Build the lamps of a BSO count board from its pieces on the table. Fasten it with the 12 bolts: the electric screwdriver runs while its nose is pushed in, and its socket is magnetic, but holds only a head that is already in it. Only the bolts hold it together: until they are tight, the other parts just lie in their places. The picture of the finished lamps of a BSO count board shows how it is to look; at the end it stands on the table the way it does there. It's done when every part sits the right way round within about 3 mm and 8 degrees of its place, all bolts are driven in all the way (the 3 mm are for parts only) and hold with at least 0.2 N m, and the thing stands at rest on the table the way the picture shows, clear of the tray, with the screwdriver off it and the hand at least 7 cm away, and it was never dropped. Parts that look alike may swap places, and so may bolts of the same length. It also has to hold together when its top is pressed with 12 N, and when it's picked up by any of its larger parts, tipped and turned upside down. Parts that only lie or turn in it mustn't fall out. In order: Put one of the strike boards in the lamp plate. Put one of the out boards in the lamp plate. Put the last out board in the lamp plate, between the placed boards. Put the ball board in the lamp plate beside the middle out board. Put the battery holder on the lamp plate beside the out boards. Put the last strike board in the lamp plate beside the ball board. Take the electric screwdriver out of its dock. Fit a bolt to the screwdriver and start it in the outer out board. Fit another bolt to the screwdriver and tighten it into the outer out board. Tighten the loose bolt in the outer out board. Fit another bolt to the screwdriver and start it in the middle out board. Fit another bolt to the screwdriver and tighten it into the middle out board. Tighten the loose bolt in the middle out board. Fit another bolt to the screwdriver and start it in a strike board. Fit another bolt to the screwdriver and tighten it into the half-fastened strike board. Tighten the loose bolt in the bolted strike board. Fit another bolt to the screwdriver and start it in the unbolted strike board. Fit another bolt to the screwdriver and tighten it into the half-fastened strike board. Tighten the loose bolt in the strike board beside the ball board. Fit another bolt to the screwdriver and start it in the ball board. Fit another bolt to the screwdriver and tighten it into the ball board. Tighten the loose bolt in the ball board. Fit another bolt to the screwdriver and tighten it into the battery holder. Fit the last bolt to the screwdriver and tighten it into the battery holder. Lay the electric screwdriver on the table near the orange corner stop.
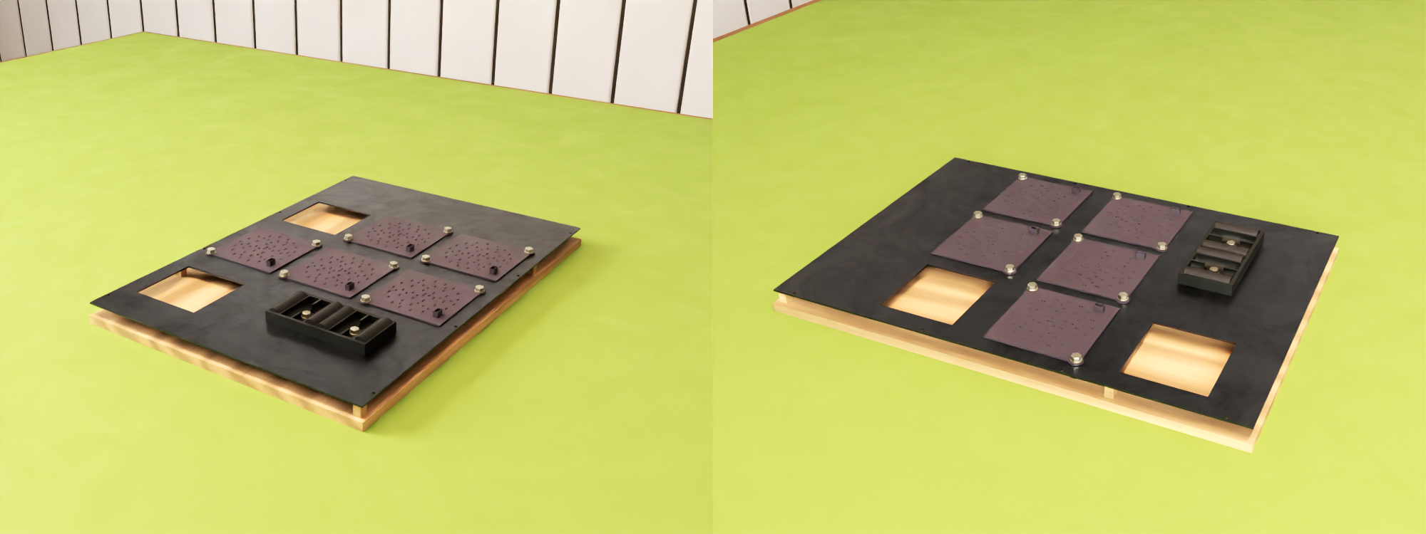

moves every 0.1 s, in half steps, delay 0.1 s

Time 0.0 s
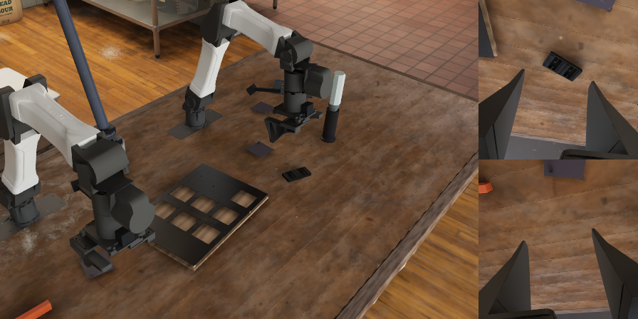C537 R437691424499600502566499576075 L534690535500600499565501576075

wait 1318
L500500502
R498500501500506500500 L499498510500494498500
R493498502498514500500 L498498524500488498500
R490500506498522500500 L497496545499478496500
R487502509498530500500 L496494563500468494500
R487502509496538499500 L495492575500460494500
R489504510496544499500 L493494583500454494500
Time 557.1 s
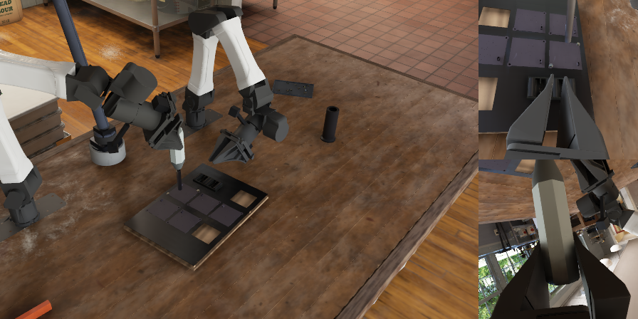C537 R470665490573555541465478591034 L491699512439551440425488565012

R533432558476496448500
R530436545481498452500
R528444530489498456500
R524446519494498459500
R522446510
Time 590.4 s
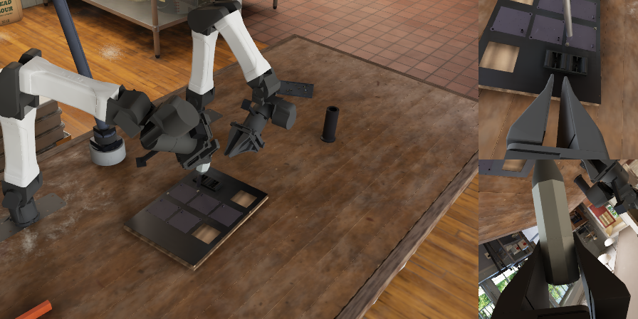C537 R486668481564548560464449578034 L502698522452559435415487552012

L573486585523466491500
L575484585525466492500
L574486589523466491500
L571492594523468491500
L567496602524466494500
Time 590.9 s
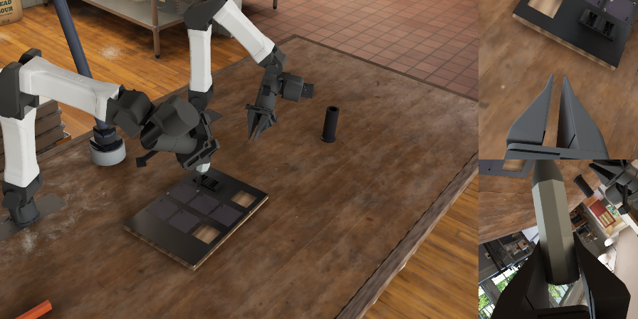C537 R486668481564548560464449578034 L517697540471571436405483525012

L565498608526466496500
L564500613525464498500
L561502617527464501500
L557506618526464503500
L548510618526466504500
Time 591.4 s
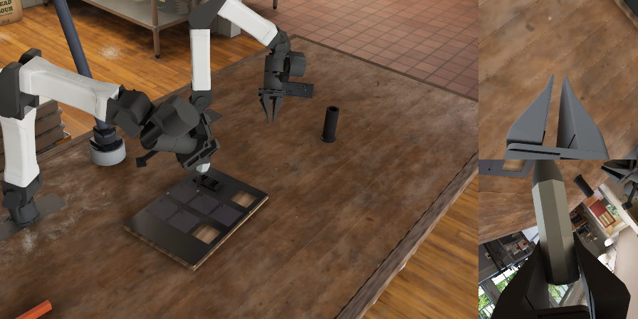C537 R486668481564548560464449578034 L530697563487583445402481494012

L542512620524464504500
L537512623524464504500
L532512624525464506500
L530512625525464506500
L528516625525462508500
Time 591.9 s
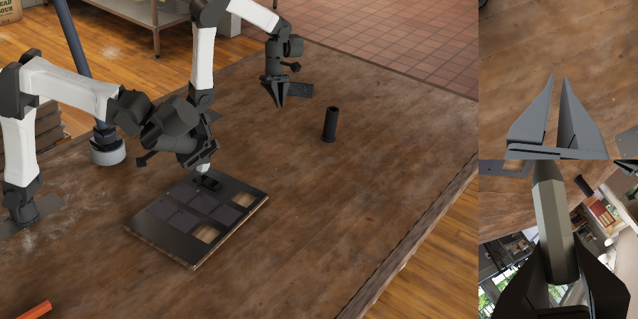C537 R486668481564548560464449578034 L537700588497591459408481466012

L527518629525460508500
L524522626525460508500
L519522627525460508500
L511522627524462510500
L505522627524462512500
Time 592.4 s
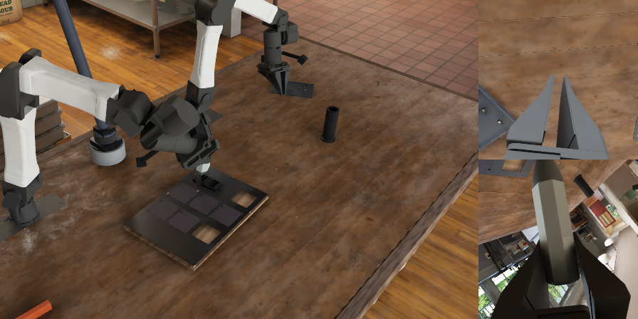C537 R486668481564548560464449578034 L541704613500597475422484439012

L500524628523460514500
L499526624523460514500
L500530614521462514500
L501534595519466513500
L496540565515472512500
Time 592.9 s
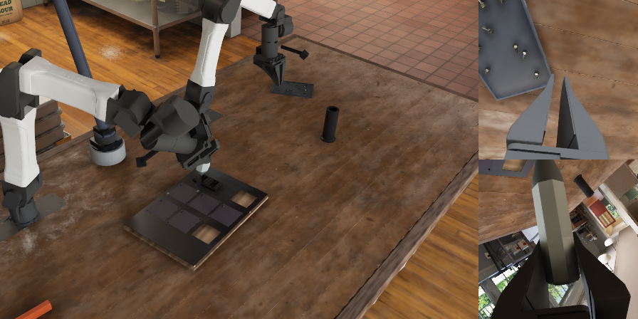C537 R486668481564548560464449578034 L540709637494599489443488419012

L495542536512478511500
L496534516508484508500
L495528505506490508500
L496522499
hold
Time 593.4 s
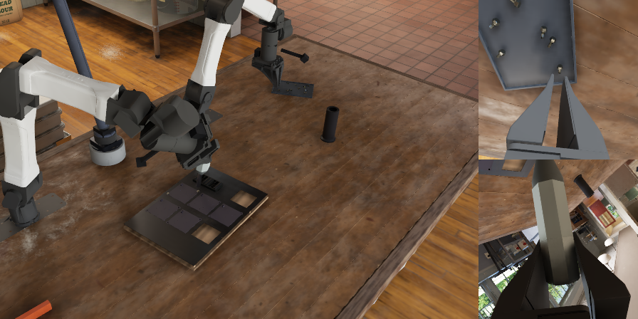C537 R486668481564548560464449578034 L539714641490599495452491413012

hold
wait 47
L497512497500500502500
L496512499498500501500
L496516499
L496520499498502501500
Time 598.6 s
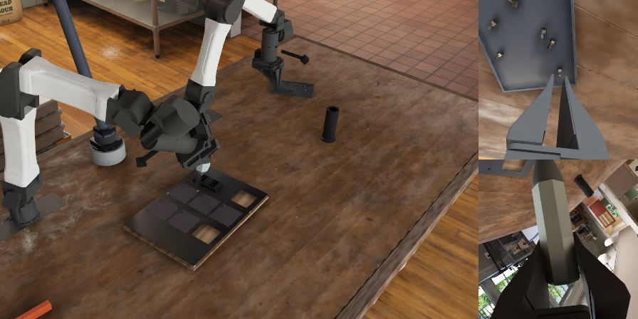C537 R486668480564548560464449578034 L539715641490599495452490413012

L496522499
L494522499496502499500
L494520499
L494518499
L494516499498502501500
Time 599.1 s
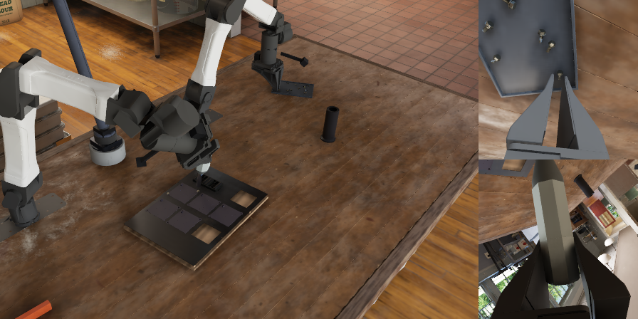C537 R486668480564548560464449578034 L539717642491599494451490413012

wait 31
L495514497498500501497
hold
hold
hold
hold
hold
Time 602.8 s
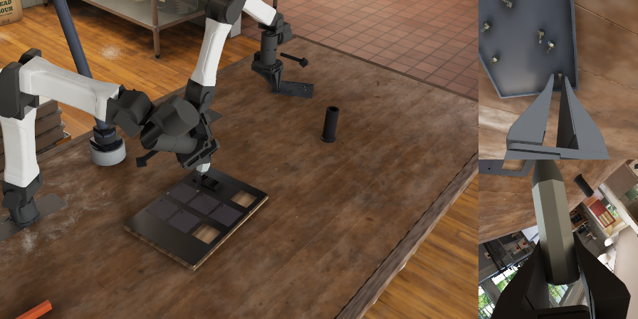C537 R486668480564548560464449578034 L539717642492599495451491413008

L493512494497500503497
hold
hold
hold
L493512496497500503497
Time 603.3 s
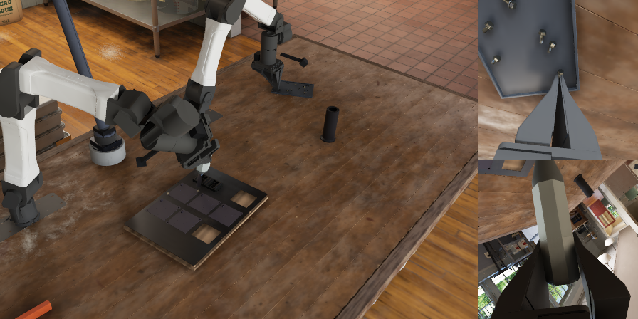C537 R486668480564548560464449578034 L539717642491599494451491413002

hold
hold
L493512496497500503506
hold
hold
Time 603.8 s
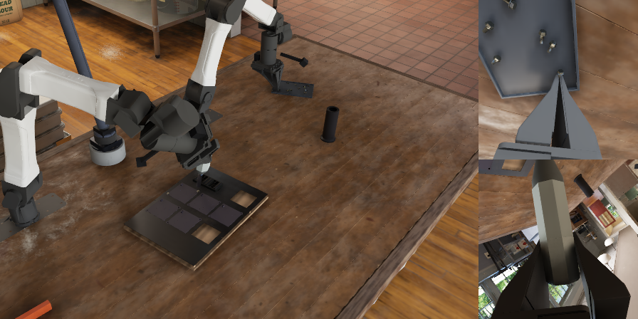C537 R486668480564548560464449578034 L539717642491599494451491413002

L493512496497500503506
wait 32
R508452508 L495508497498500501500
R505440512501492480500 L500490502498502500500
R504424516500488475500 L504470501497506495500
R501404527496484468500 L508454492493514494500
R500386541493478461500 L510446476490520491500
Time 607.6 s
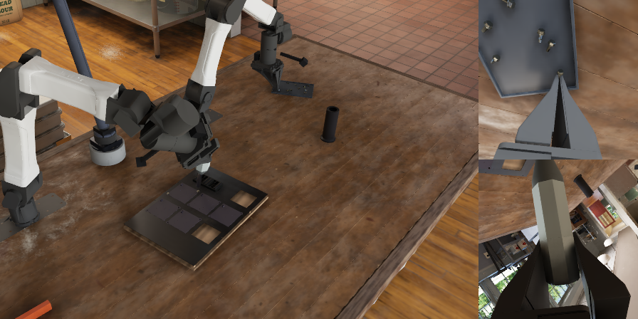C537 R486667481564548561462451578034 L539716641491599493449490415002

R499374562490474452500 L509446455484528490500
R498370574487470447500 L503454433480534491500
R495378583485470445500 L499462413475538492500
R495388585485470445500 L498466402475538494500
R492392587486470443500 L495470398475538494500
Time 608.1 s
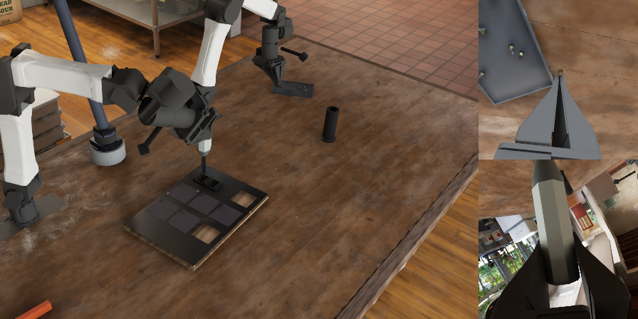C537 R485656493562542566442467575034 L540708629493598480432481430002

R493394585486470441500 L492472395473538493500
R493396585487472439500 L489474396473538493500
R493404583489472439500 L487472396473538493500
R495418575492476444500 L482472394473538493500
R500432566494480449500 L476472393473538493500
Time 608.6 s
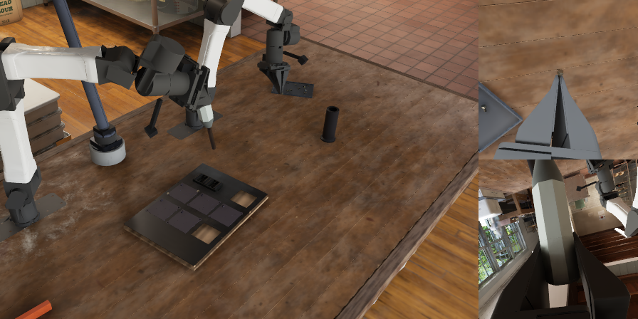C537 R483645511558532575422493563034 L539702606490592463413473458002

R504448549496486458500 L469476393472536495500
R510458535499490465500 L465478396472536497500
R511462523 L464480398472536497500
R513460516 L462478399472536497500
R512454509503496472500 L459478401472536497500
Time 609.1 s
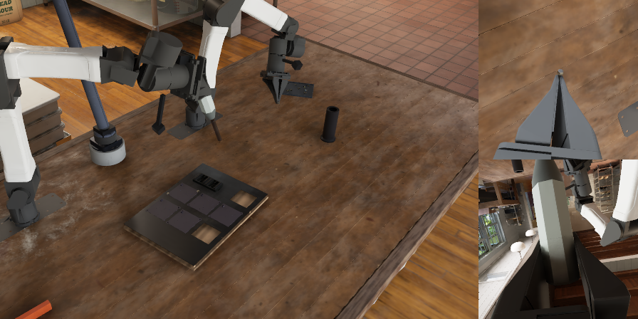C537 R483649517555530578419500558034 L534699585481584449405471487002

L455480402472534497500
L452484403470534496500
L450488407470534496500
L448492406469534498500
R511442507 L446494406471532501500
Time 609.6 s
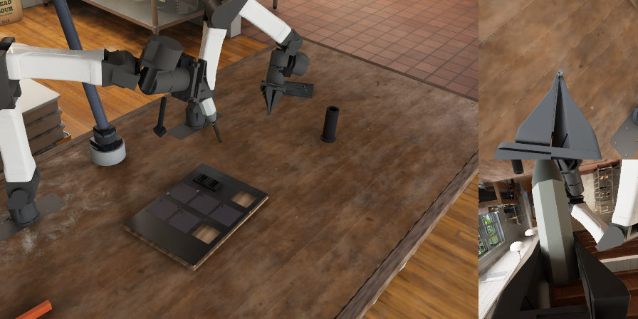C537 R483650517556530578419500558034 L526697567470573439405472514002

L441496407471532501500
L439498408471532501500
L434500411471532501500
L431502414468530502500
L426504419468530504500
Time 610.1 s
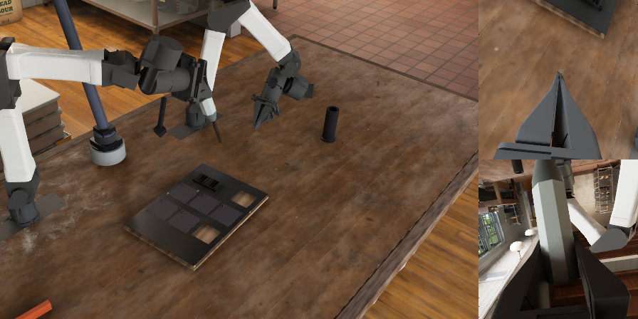C537 R483650517556530578419500558034 L514696548454560434412478541002

L423506421469528507500
L426506425471526507500
L433504431473524508500
L448504445480518507500
L462504461486512507500
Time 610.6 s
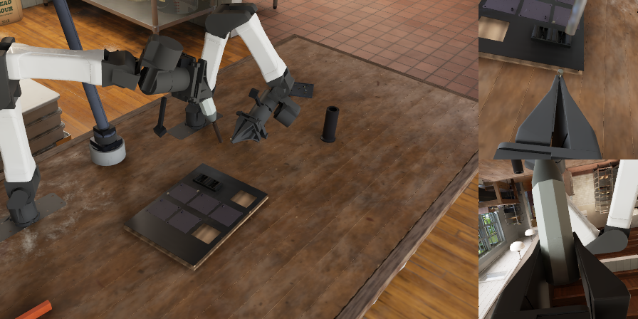C537 R483650517556530578419500558034 L499697532439544434423485562002

L479504478
hold
hold
hold
hold
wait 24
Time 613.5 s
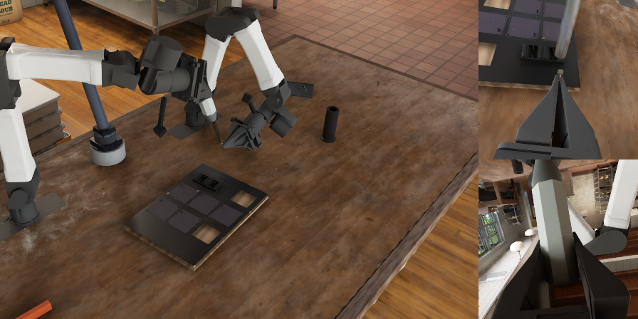C537 R483650517555530578419500558034 L496697529436541435425487565002

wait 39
L497502497500500502500
hold
R509438506 L499496498499498504500
R507436506 L499490496
L500486494498496508500
R507436506 L499484489496496507500
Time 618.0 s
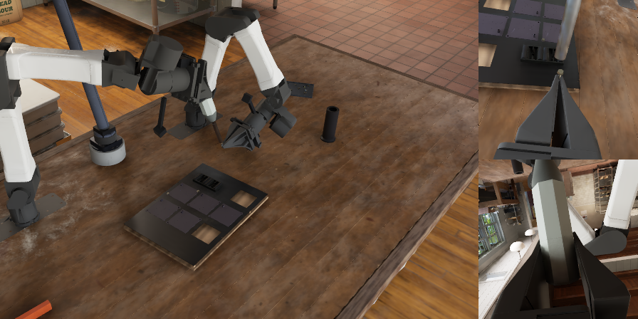C537 R483650517556530578419500558034 L496696528436540434425487565002

L499482487494496507500
L497482487494496509500
L497482489
L496486491497498505500
L496488493498502501500
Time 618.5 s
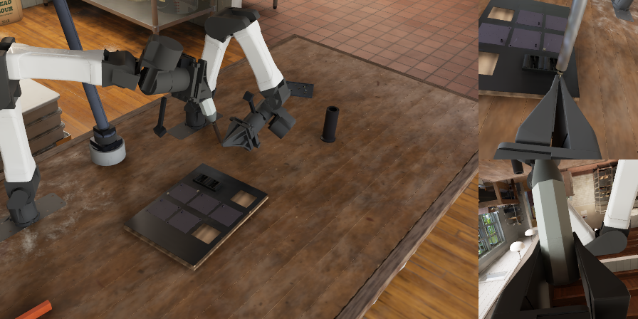C537 R483650517556530578419500558034 L495694526436535432424486564002

R507438506503496474500 L498490493501502496500
R509440506502496476500 L499488496504504493500
R509444504 L501484496507504489500
R509448504504498478500 L501482496507504487500
R509454504503498480500 L501480496510502486500
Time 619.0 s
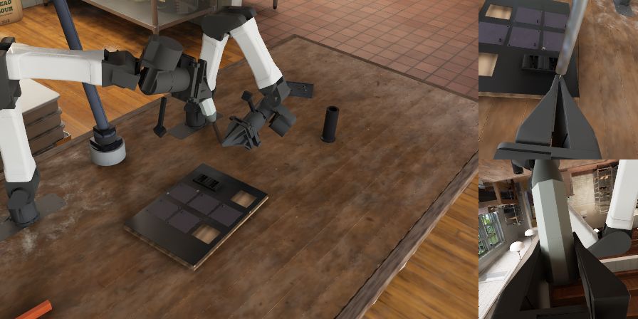C537 R483650517555530578419500558034 L495694526436542436426487566002

R510458502503498482500 L501480494510500486500
R509460504 L501478494507500489500
R509458506 L502480492502500492500
R509456504 L502482492
R507454504503498480500 L502484492498498500500
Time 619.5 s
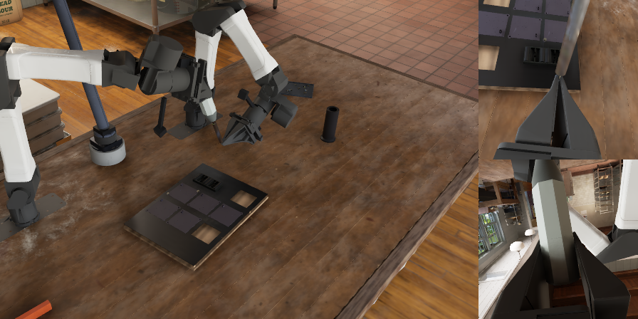C537 R483650517556530577419500558034 L495694527439552440426488566002

R507452506 L502486492498498500500
hold
hold
hold
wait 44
L501486494496500499515
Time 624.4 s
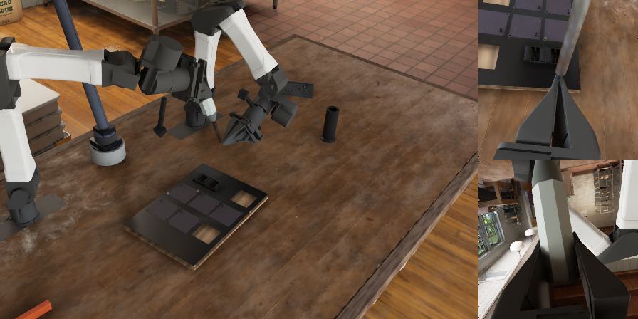C537 R483650517556530577419500558034 L495694527439552441426488566002

R507450506 L501488494496500499510
R509450506504496478500 L501490496498498501500
R509448504 L500494498
R509444506
R506442508504496476500 L502498500500500500500
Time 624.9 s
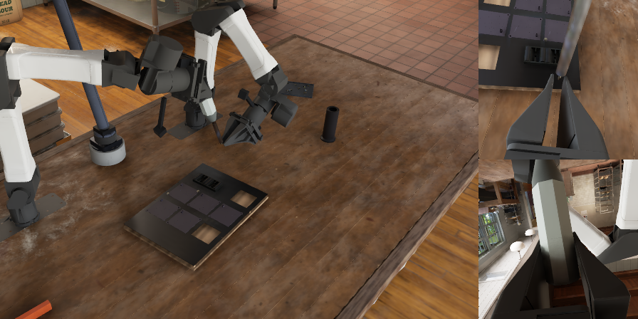C537 R483650517556530577419500558034 L495694527439552441426487566012

R507440506 L505500503
R506432501503496474500 L511498507
R504424499503498474500 L516498510
R508422492502502478500 L523500500503496497500
R515424483503510482500 L526502480504492493500
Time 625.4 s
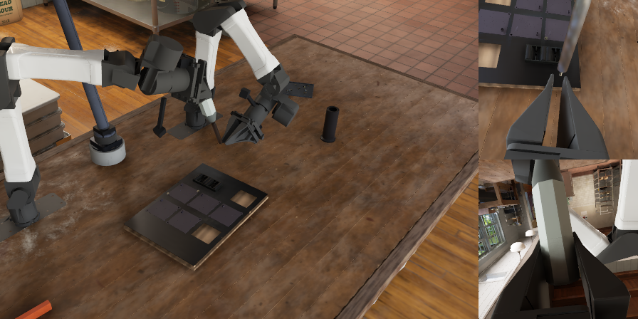C537 R483650516556531577419499559034 L497693528439552440425488565012

R526430472502520486500 L527514451504486493500
R535442461498528491500 L526522424503482495500
R540452455497534495500 L520524406499480498500
R546460450497538497500 L512528404497478505500
R548464448494540499500 L510526420496482507500
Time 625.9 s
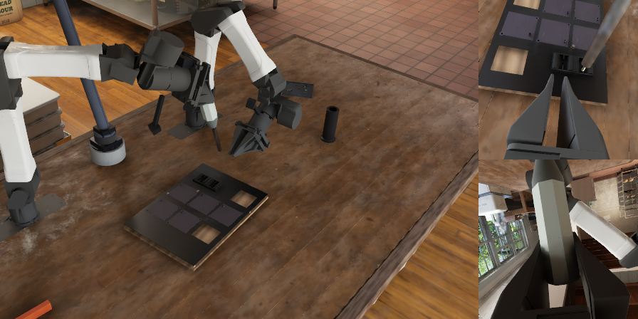C537 R487651508567540562434494575034 L503698513449556434417489555012

R548466448494542499500 L507520440496488509500
R546464448494542499500 L505516464
R547464446495542497500
R546462450493540494500
R545462454493540494500 L492506498
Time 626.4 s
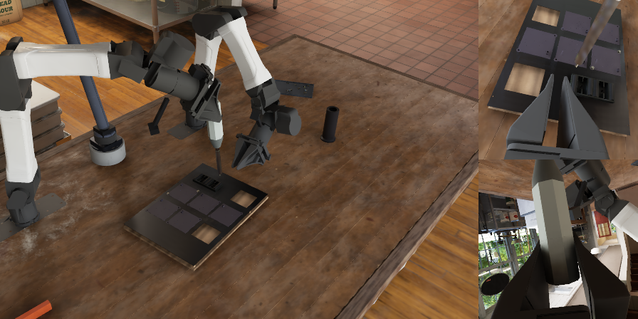C537 R492657497575555536461493592034 L505700505452553430414489551012

R542470463494536492500
R539480475494530490500
R535482486495522486500
R532476498498516483500
R528470505501512480500
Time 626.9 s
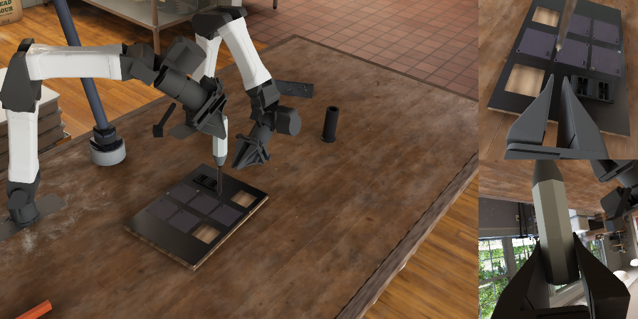C537 R496662491576563516481497598034 L504700505452553430414489551012

R525470506501508480500
hold
hold
R524452502
hold
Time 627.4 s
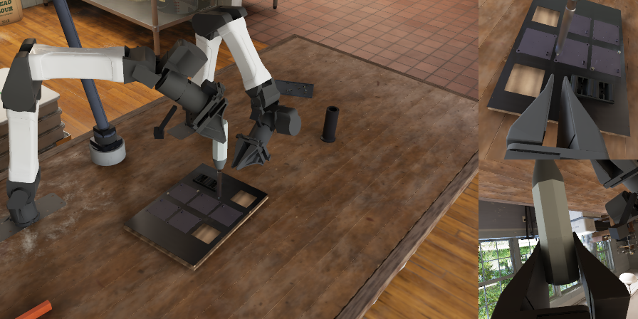C537 R496665491576564514484498599034 L504700505452553430414489551012

hold
hold
hold
hold
hold
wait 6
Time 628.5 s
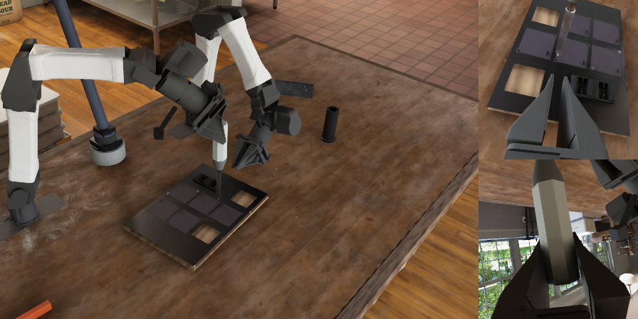C537 R495665491576564514484498599034 L504700505452553430414489551012

hold
hold
hold
hold
hold
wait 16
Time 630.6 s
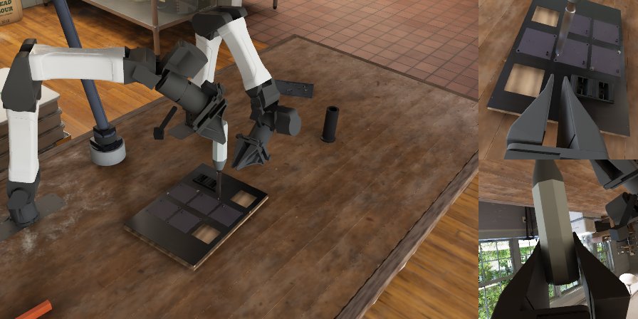C537 R495666491576564514484498599034 L504700505452553430414489551012

hold
hold
hold
hold
hold
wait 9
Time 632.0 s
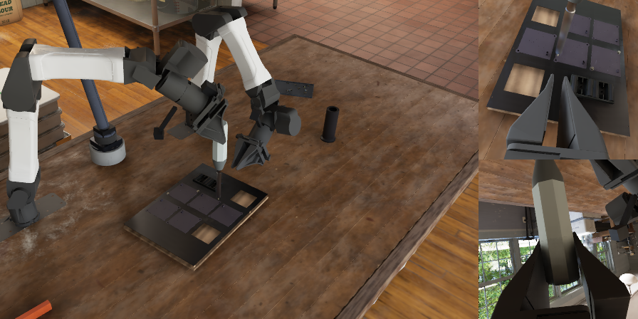C537 R495666491576564514484498599034 L504700505452553430415488551012

hold
hold
hold
hold
hold
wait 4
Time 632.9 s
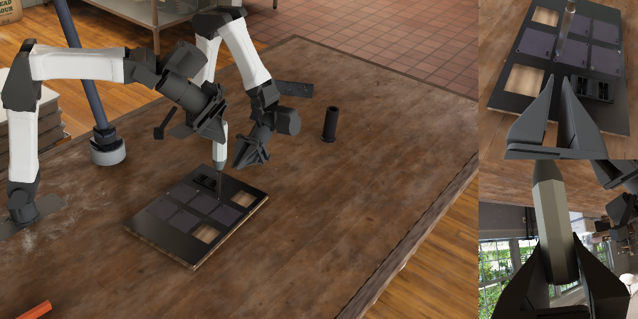C537 R495666491576564514484498599034 L504700505452553430415488551012

hold
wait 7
R526448503504502476500
R526452503
R526456504
R526458504
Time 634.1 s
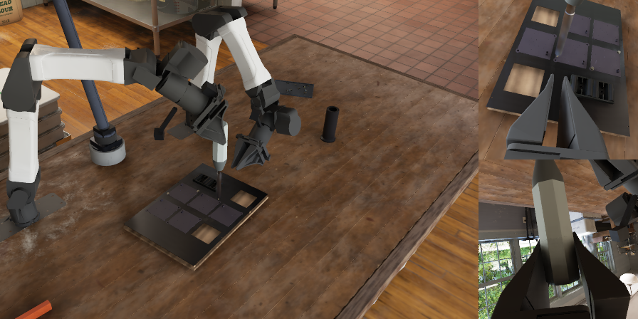C537 R495667491576564514484497599034 L504700505452553430415488551012

R526456503
R527454501
R528450503
R526452504
hold
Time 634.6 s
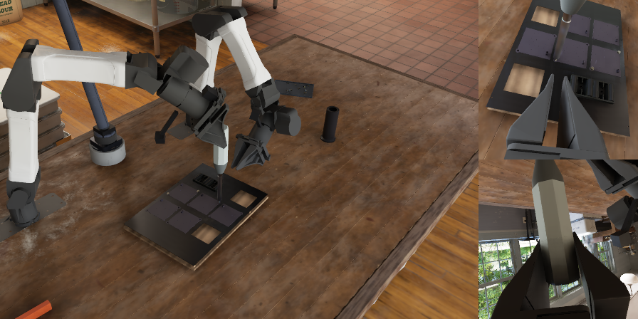C537 R496669491576564514485497599034 L504701505452553430415488551012

hold
R526444503
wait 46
R522456502501500480500
R516472500500500485500
R506500500499500496500
R493532496496502507500
R478562496495502519500
R464588495492502531500
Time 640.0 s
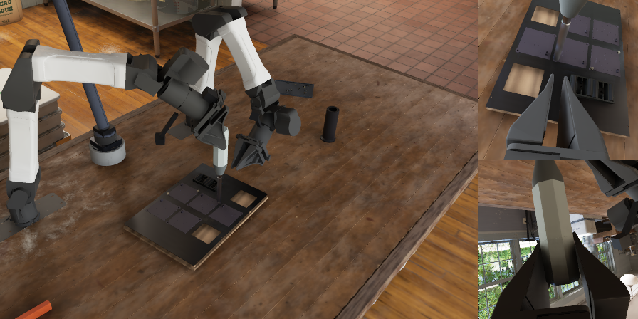C537 R496670491575565513485498599034 L504701505452553430415488551012

R456598495493500535500
R452602494492500539500
R451602492
R451602492
hold
